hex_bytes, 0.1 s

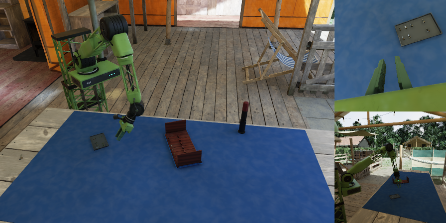R -341 1021 1233, -56 79 -23, -37 1 93, 24. Base. Camera 1097, -2 56 83, 100 3 0

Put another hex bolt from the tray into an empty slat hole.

8938A68C480D8BC7EDC47800800800
